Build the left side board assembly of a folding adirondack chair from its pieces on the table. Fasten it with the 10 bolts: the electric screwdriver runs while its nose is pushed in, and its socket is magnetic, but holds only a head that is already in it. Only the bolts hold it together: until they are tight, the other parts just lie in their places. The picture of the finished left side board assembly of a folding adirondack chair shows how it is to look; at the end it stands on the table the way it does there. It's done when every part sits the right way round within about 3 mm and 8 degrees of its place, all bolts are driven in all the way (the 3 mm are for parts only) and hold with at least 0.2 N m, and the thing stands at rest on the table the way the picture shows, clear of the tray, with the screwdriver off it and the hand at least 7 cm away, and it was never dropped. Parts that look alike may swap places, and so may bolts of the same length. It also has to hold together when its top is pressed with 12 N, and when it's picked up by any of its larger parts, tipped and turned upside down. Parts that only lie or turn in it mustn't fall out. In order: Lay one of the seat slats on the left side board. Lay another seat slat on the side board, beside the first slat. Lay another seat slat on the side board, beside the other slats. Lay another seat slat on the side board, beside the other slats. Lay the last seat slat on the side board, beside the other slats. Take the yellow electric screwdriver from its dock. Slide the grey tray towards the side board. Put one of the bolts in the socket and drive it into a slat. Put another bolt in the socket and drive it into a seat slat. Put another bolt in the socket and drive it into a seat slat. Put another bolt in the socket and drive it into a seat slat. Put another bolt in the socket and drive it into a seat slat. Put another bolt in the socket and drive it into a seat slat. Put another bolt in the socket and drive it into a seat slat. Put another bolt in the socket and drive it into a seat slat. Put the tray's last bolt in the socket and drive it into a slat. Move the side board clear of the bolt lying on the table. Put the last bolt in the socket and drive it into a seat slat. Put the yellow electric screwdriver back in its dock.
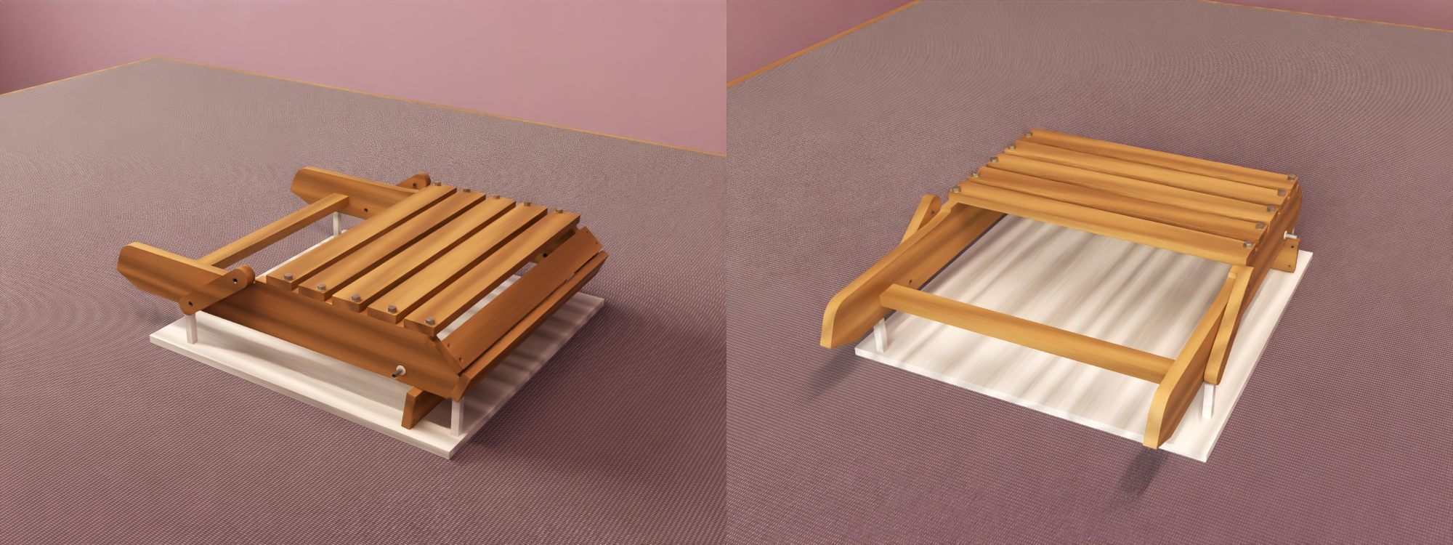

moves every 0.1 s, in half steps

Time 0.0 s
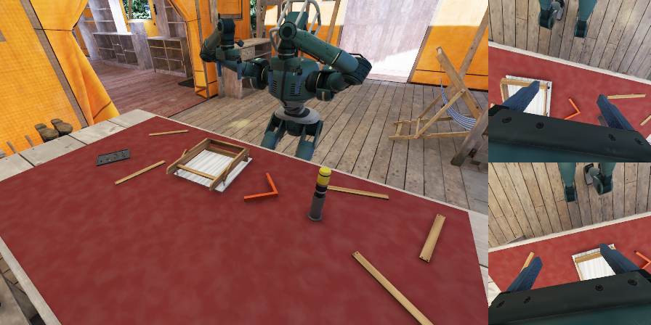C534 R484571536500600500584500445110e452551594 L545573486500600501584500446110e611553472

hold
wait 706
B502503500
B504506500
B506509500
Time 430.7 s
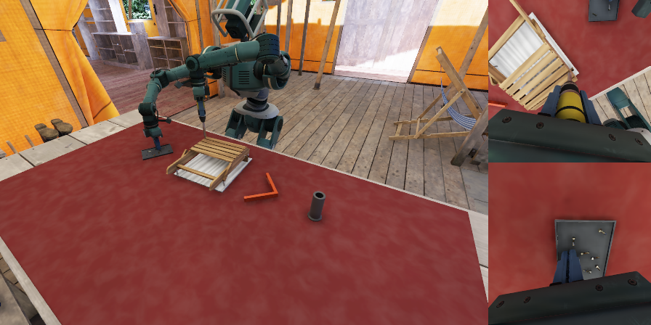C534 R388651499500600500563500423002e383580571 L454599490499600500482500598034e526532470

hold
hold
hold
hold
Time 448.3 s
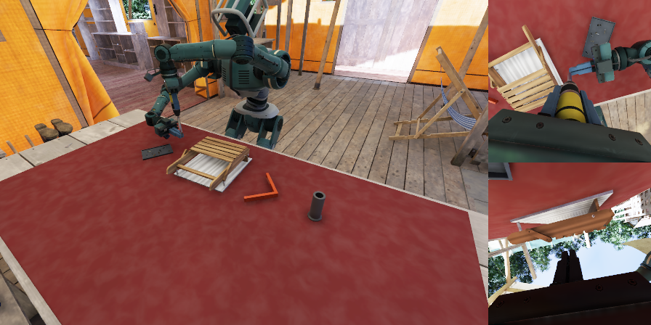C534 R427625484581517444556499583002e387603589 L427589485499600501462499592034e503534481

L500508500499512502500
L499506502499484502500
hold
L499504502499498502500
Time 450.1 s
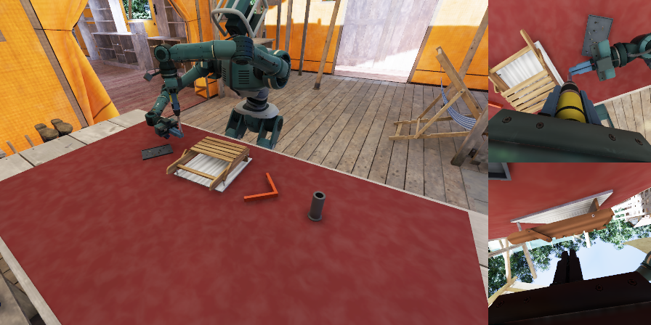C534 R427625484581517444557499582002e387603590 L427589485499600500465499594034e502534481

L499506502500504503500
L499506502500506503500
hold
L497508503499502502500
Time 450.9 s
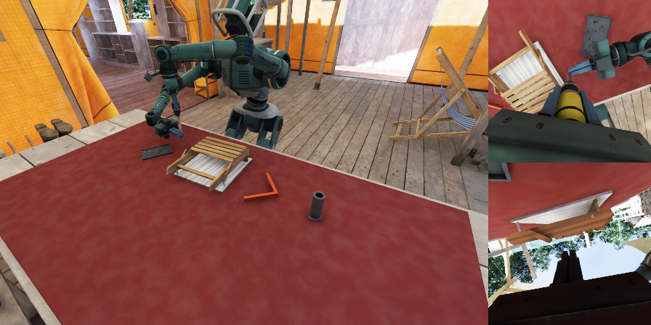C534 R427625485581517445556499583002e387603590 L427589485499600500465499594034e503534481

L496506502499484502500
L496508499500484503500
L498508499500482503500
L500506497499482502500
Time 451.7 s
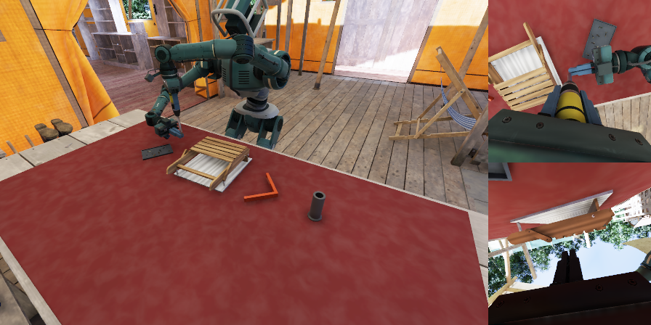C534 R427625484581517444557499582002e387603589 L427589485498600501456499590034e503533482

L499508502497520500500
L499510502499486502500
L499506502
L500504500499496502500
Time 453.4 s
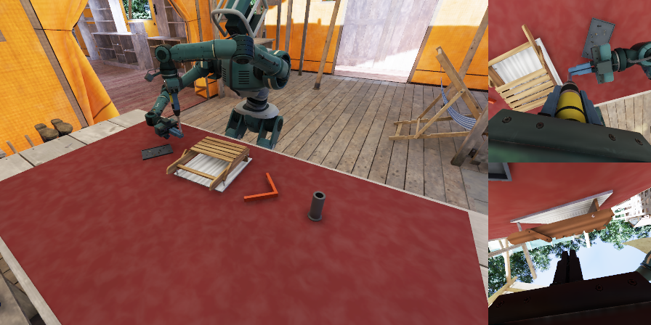C534 R427625484581517444557499582002e387603590 L427589485498600501456499590034e503533482

L500506500500510500500
L500506500499520502500
L498506499497532500500
L498504499497538500500
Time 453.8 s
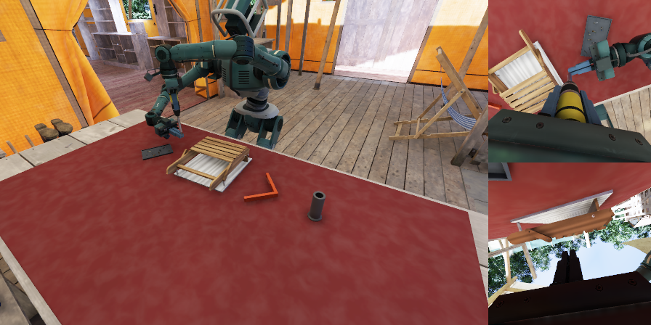C534 R427625484581517444557499582002e387603590 L427589485499600501468499595034e503534481

L498504499499532502500
L500506500499522502500
hold
L499508502
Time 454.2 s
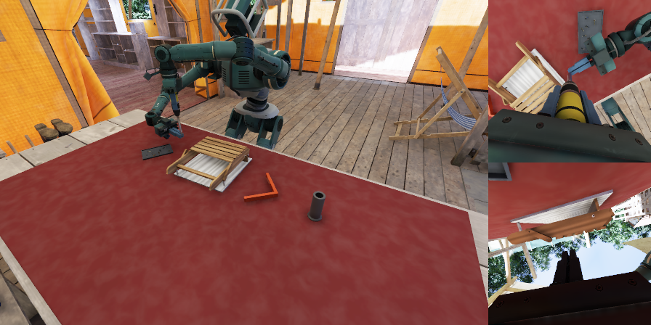C534 R427625484581517444557499582002e387603590 L427589485499600501484499599034e503535481

L496508502
L496508502499498502500
L498508499499492502500
L501508498499486502500
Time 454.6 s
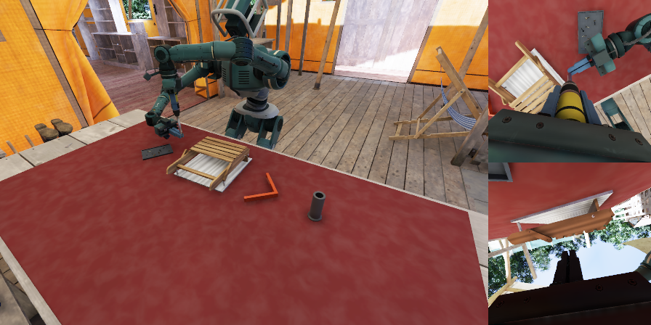C534 R427625485581517444557499582002e387603590 L427589485499600501482499598034e502535481

L501508498499484502500
L501506498499484502500
L502506501499484502500
L502506501497482500500
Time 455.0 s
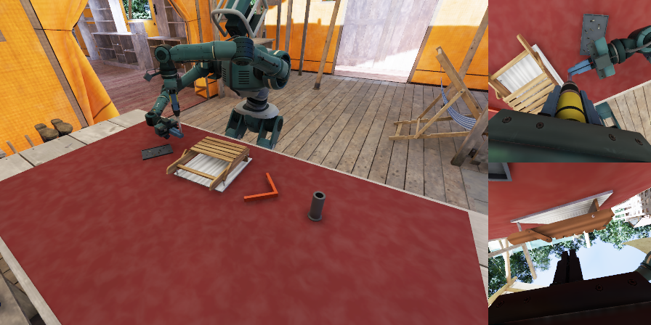C534 R427625484581517444557499582002e387603589 L427589485498600501471498596034e503534481

L500506503498482499500
L499506502500494500500
L498508499499524502500
L498508499499540502500
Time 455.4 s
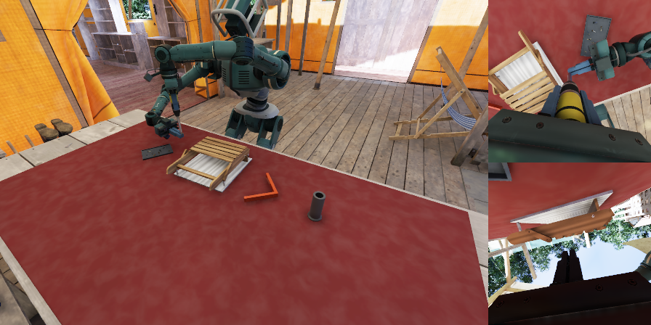C534 R427625484581517444557499582002e387603589 L427589485498600501470499595034e503534481

L500508500497512500500
L500508500498484499500
L500506500
L500504500499498502500
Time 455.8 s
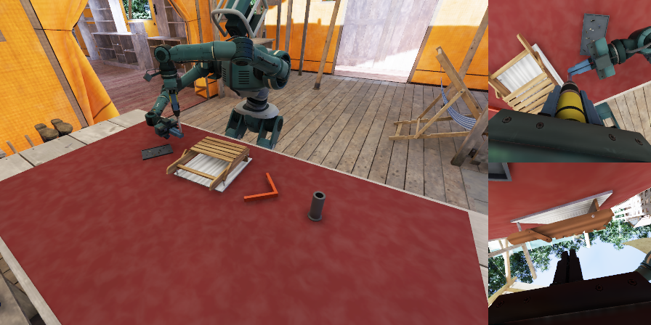C534 R427625485581517444557499583002e387603589 L427589485499600501471499596034e502535481

L500506500499504502500
hold
L500506500
hold
hold
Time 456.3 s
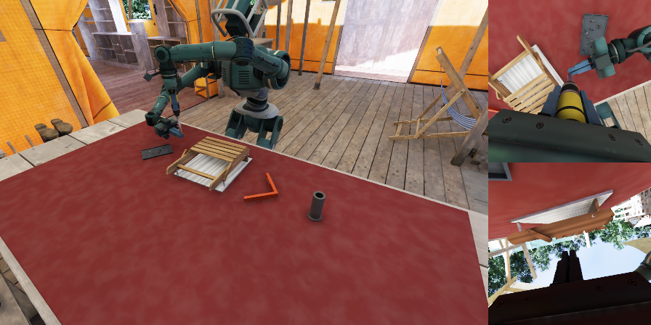C534 R427625484581517444557499582002e387603590 L427589485498600501473499596034e503535481

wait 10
L500502500
L502498501497502500500
L506492502497508500500e507488501
L512492502500512500500
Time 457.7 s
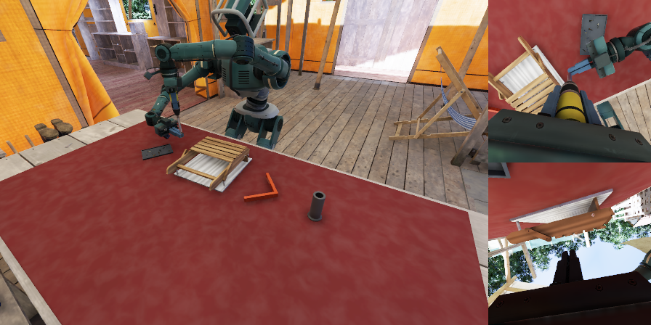C534 R427624484582516444556500583002e387603589 L428588485498600500476500597034e503534481

L513494503500512500500
L509496502500510500500
hold
hold
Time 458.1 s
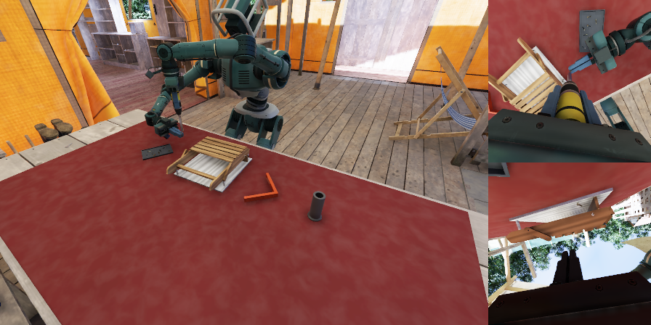C534 R427624484582516444556499583002e387603590 L429588485498600500481500598034e505533480

hold
hold
hold
hold
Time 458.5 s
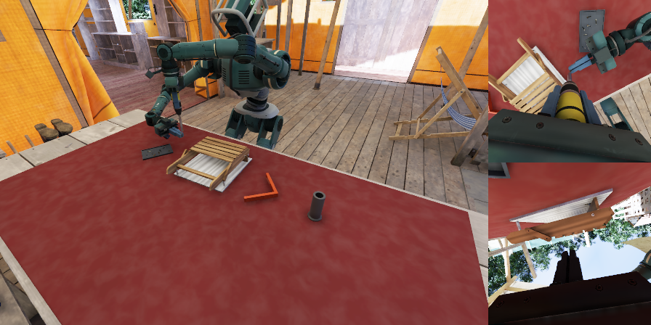C534 R427624485581516444556499583002e387603590 L429587485498600500481500598034e505533480

hold
hold
hold
hold
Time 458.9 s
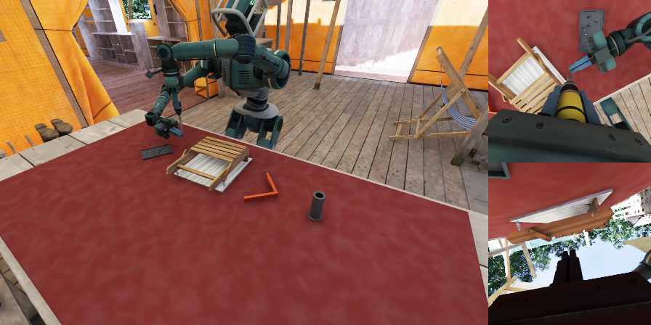C534 R427625485581516444556499583002e387603590 L429588485498600500481500598034e505533480

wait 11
L500498500502498501500
L496500499503496500500
L493502496504492498500
L490504494506490500500
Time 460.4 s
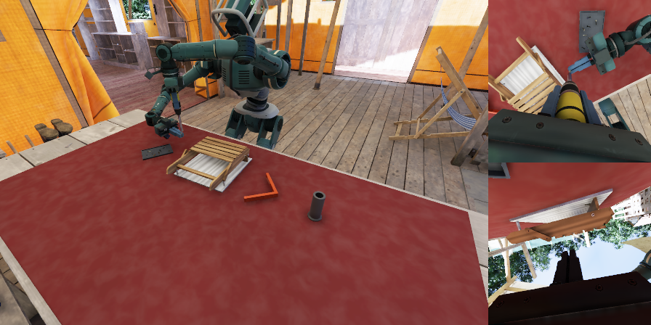C534 R427624485581516444556499583002e387603590 L428588485499600502478498598034e504534480

L492504494504492501500
L495504496502496501500
L498502499
L500502500
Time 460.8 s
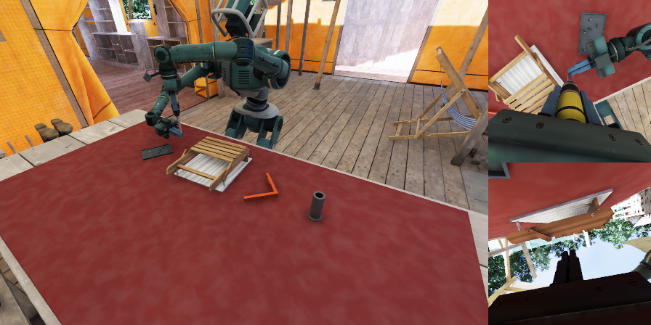C534 R427624485581516444556499583002e387603590 L427589484498600504475496597034e503535480

hold
L501502498
hold
L498500499
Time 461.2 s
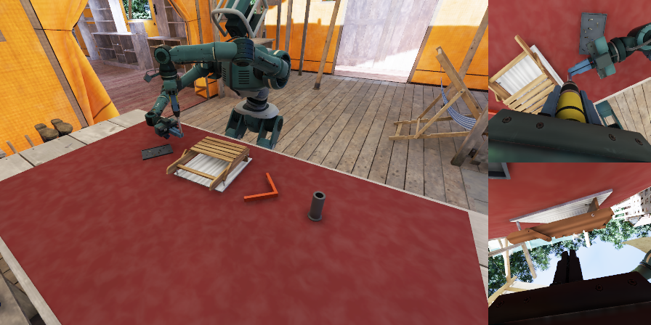C534 R427625485581516444556499583002e387603590 L427590484498600504475496597034e503535480

L498500499500496500500
L500500500500490500500
L503500500500486500500
L503500503500484500500
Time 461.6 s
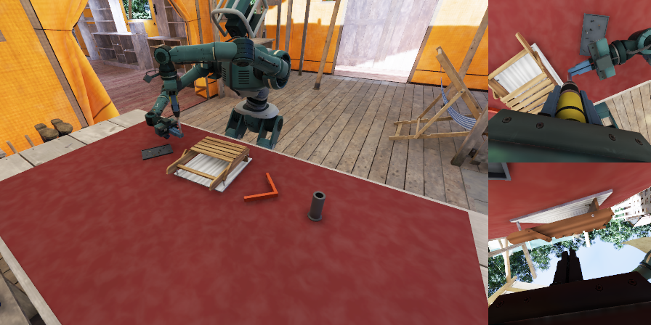C534 R427625485581517444556499583002e387603590 L427590484498600504469496595034e503535480

L502500504500484500500
L499500504498484499500
L497500503501482498500
L497500500501482498500
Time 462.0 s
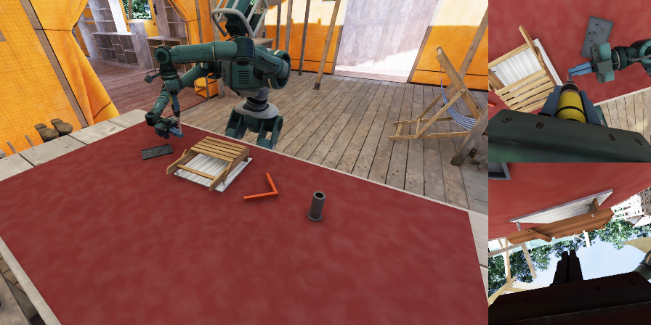C534 R427625485581516444556499583002e387603590 L427590484498600503457496590034e503534481

L500500500500498500500
L502500501499532502500
L503500500500538503500
L501502498500504500500
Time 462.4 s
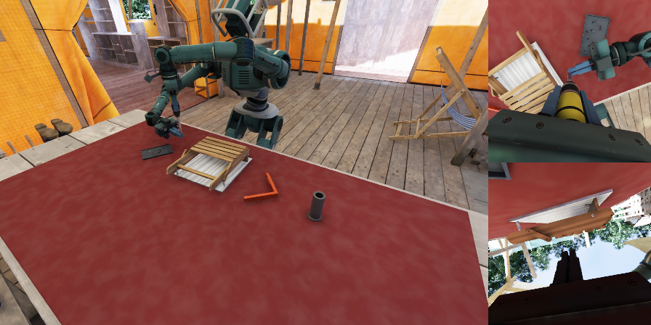C534 R427625485581517444556499583002e387603590 L427590484498600503469496595034e503535480

R500498500498500499505 L501500498501480498500
L500498500501488498500
L500496500500502500500
hold
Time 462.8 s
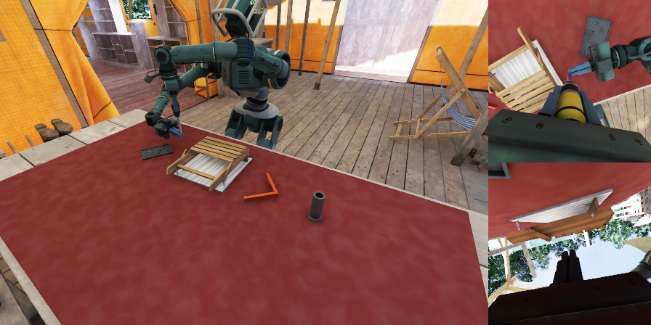C534 R427624485582516444556500583002e387603590 L427590484498600504463495593034e503535480

hold
hold
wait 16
L500496500
hold
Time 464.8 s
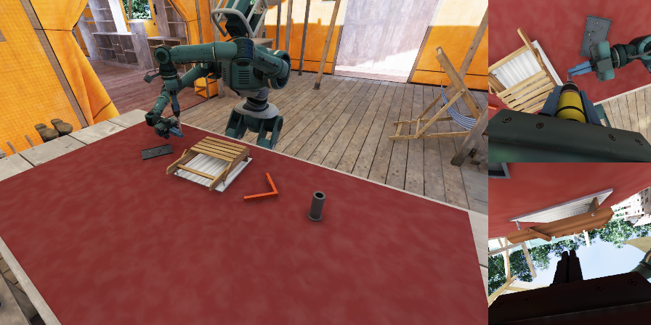C534 R427624485582516444556500583002e387603590 L427589484498600504463496593034e503535480

hold
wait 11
L502498501500502500500
L502498501500504500500
L500498500500506500500
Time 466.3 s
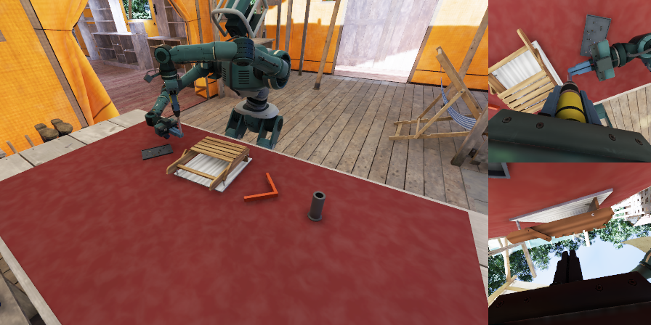C534 R427624485582516444556500583002e387603590 L427589484498600504465496594034e503535480

hold
L500502500
hold
hold
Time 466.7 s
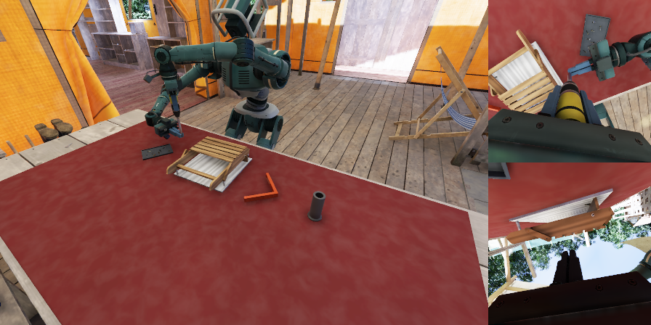C534 R427625485582516444556500583002e387603590 L427590484498600504466496594034e503535480

L502500501500496500500
L500500503500490500500
L499500502501484498500
L497500500501484498500
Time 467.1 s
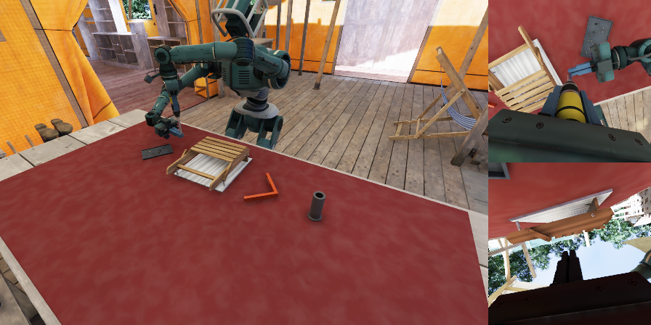C534 R427625485582516444556500583002e387603590 L427590484498600504459496591034e503535480

L497500500500484500500
L500500500500484500500
L501500498500482500500
L504500498500482500500
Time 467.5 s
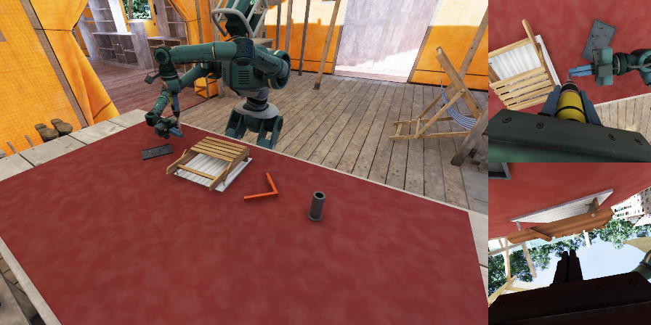C534 R427625485581516444557500582002e387603590 L427590484498600504448496585034e503535481

L503500500500504500500e503494503
L500500500499538502500
L499500502
L499500502500496500500
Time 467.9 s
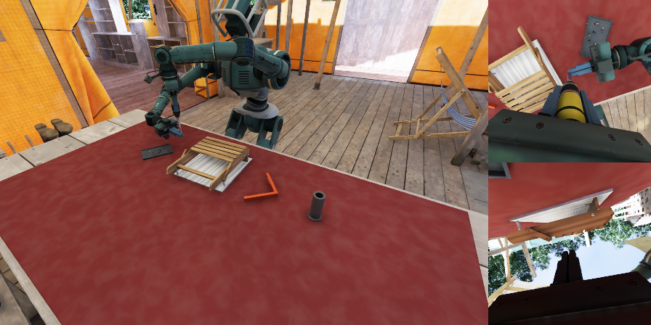C534 R427624485582516444556500583001e387603590 L427590484498600504461496592034e503535481

L499500502501480498500
L499498502500492500500
L499496502500502500500
L500496500
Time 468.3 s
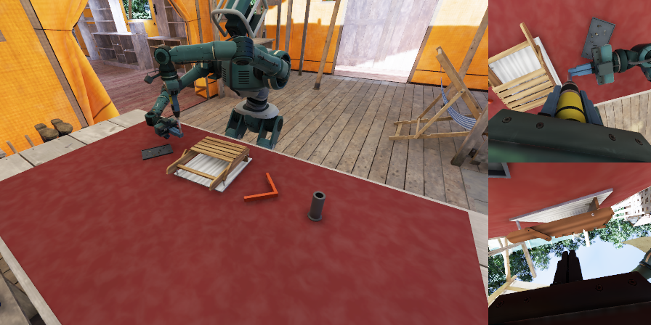C534 R427624485582516444556500583001e387603590 L427590484498600503455496589034e503534481

hold
hold
hold
hold
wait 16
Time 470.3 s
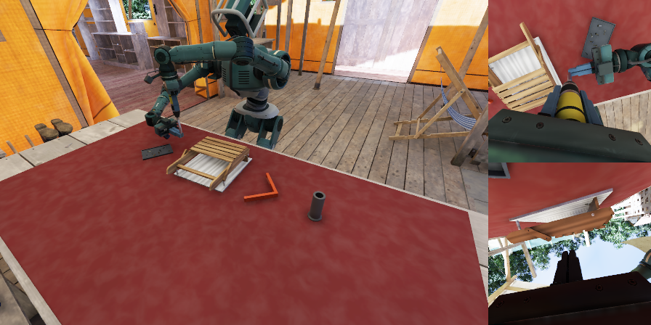C534 R427624485582516444556500583001e387603590 L427590484498600504455496589034e503534481

hold
hold
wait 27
R500502500502500501514
R500502500502500501508
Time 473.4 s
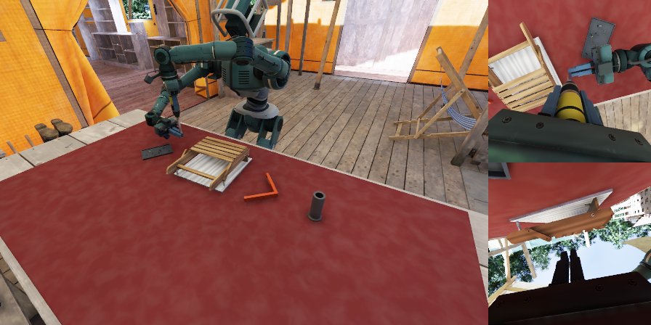C534 R427625485582516444556499583009e387603590 L427590484498600504455496589034e503534481

R500500500500500500500
hold
hold
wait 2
R496500502
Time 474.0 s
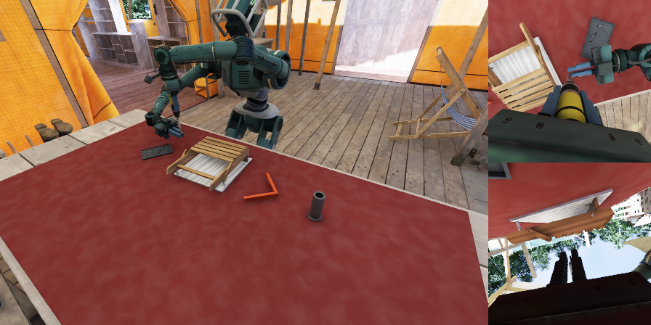C534 R427625485582516444556499583009e387603590 L427590484498600504455496589034e503534481

R489502507499500504500 L503498500
R478506510498498514500 L514498499500502500500
R470508511496496526500 L529498496500504500500
R459514508495492540500 L553498487499506502500
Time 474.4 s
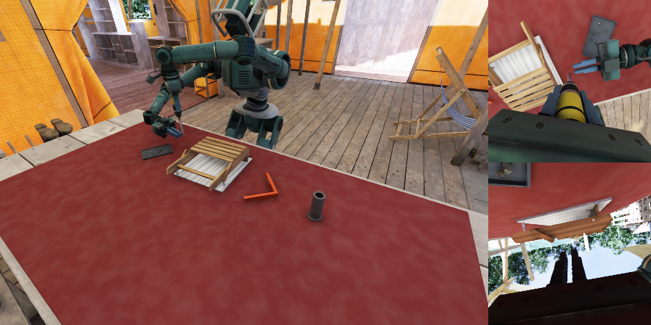C534 R423626486580523445555506583009e385601591 L430590484498600504456496590034e506534479

R451520505493488554500 L574500481499508502500
R445524506492480564500 L593502477498508499500
R442526506493474570500 L606502477500510497500
R438526505496470573500 L609500477498512499500
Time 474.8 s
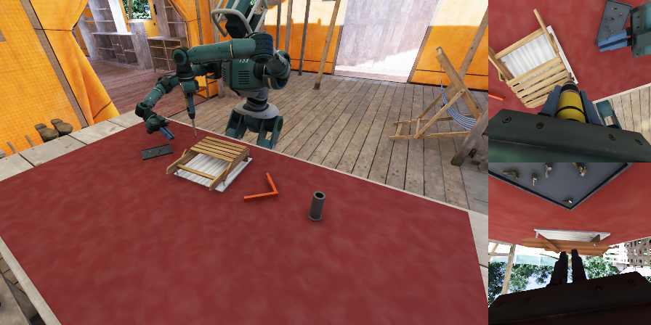C534 R412630488570554453535530588009e382592588 L448591479498600502462497592034e523531471

R438524505497468571500 L608498479500512500500e606492477
R440522506501464567500 L610500478498510499500
R441520508505460562500 L613502478498510499500
R440518509509458560500 L613504478498512499500
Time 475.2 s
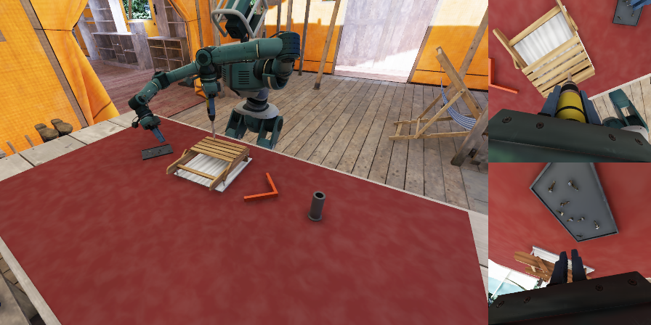C534 R399635489546583470494537593009e381584581 L471591474498600501469498595034e546531467

R437516509512454560500 L610502475498512499500
R436516511515452557500 L609498477500512497500e607518510
R438518508518454552500 L605496479500510497500
R449524507519460542500 L591500483500510500500
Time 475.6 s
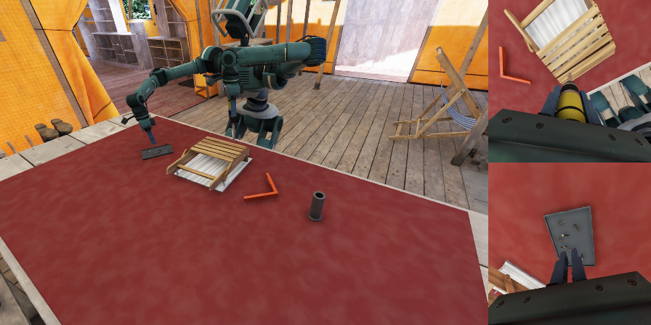C534 R386639492516598490452516586009e382577572 L493592470498600501477499597034e569535468

R462526504515468531500 L573508486498508499500
R476530503510480519500 L546512489
R486528501505490510500 L521514494501502498500
R493524502 L507512498
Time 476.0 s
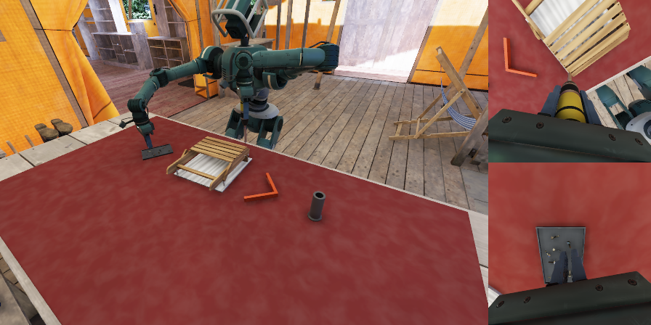C534 R381645492501600500437500577009e385577567 L504594467499600500481499598034e579540470

R499514502 L501508498
R502506501
hold
hold
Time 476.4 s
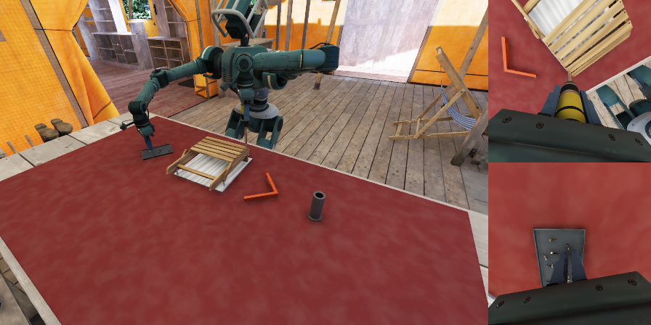C534 R380647493500600500436500577009e385578567 L504595467499600501481499598034e580541469

hold
hold
hold
hold
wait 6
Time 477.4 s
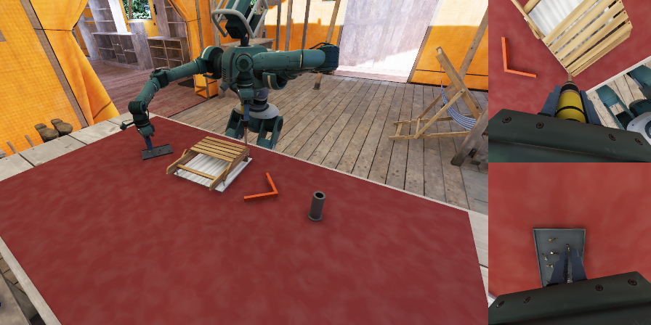C534 R380647493500600500437500577009e385578567 L504595467499600501481499598034e580541469

hold
hold
hold
hold
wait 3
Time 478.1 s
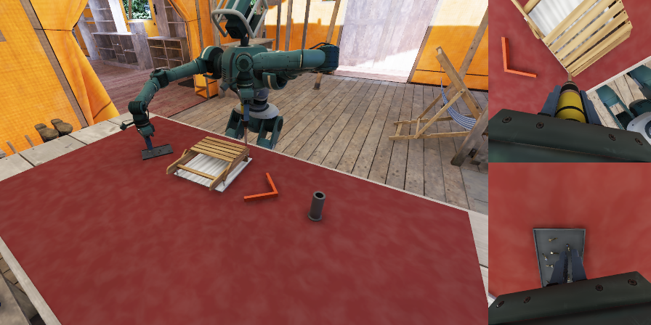C534 R380647493500600500437500577009e385578567 L504595467499600501481499598034e580541469

hold
hold
hold
hold
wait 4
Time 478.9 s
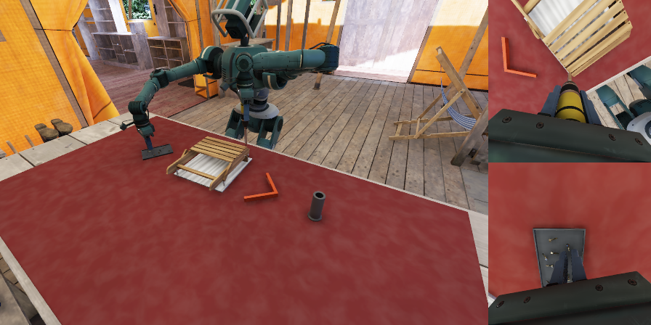C534 R380647493500600500437500577009e385578567 L504595467499600501481499598034e580541469

hold
hold
hold
hold
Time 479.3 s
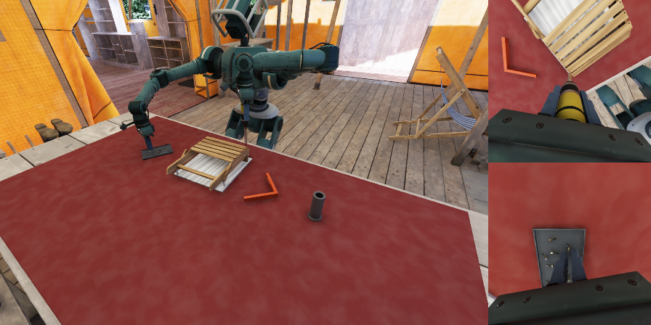C534 R380647493500600500437500577009e385578567 L504595467499600501481499598034e580541469

hold
hold
hold
hold
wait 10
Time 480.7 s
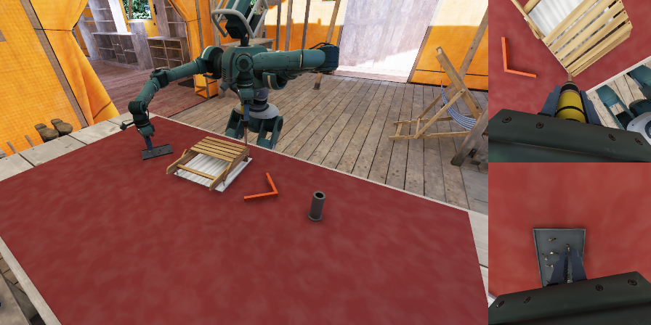C534 R380647493500600500437500577009e385578567 L504595467499600501481499598034e580541469

hold
hold
hold
hold
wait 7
